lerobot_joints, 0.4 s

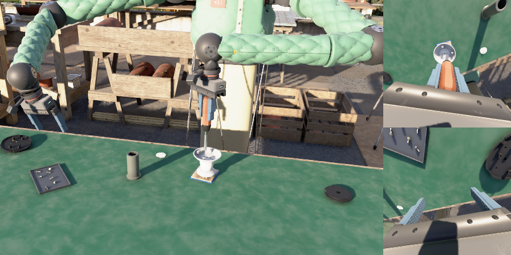R joints 50 69 -65 91 92 -85 31, 685 -554 105, -22 22 -95, -23 -96 -17, 110. L joints 76 30 -87 108 76 -89 38, 698 -1 219, 1 0 -100, -64 -77 0, 29. Torso joints 770. Base. Camera 1753 144 668, -89 -16 -42, -19 98 3
{"right_j1.pos": 50.3, "right_j2.pos": 68.8, "right_j3.pos": -65.2, "right_j4.pos": 91.1, "right_j5.pos": 92.3, "right_j6.pos": -85.3, "right_j7.pos": 30.6, "right_grip.pos": 100, "left_j1.pos": 75.7, "left_j2.pos": 30.3, "left_j3.pos": -86.8, "left_j4.pos": 108.1, "left_j5.pos": 76.4, "left_j6.pos": -89.3, "left_j7.pos": 37.9, "left_grip.pos": 26, "t1.pos": 769.9, "forward.pos": 0.0, "left.pos": 0.0, "turn_left.pos": 0.0}

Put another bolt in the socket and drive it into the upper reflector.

{"right_j1.pos": 47.8, "right_j2.pos": 74.7, "right_j3.pos": -64.3, "right_j4.pos": 90.8, "right_j5.pos": 85.4, "right_j6.pos": -78.5, "right_j7.pos": 18.3, "right_grip.pos": 100, "left_j1.pos": 75.7, "left_j2.pos": 30.3, "left_j3.pos": -86.7, "left_j4.pos": 108.0, "left_j5.pos": 76.5, "left_j6.pos": -89.3, "left_j7.pos": 37.9, "left_grip.pos": 0, "t1.pos": 770.0, "forward.pos": 0.0, "left.pos": 0.0, "turn_left.pos": 0.0}
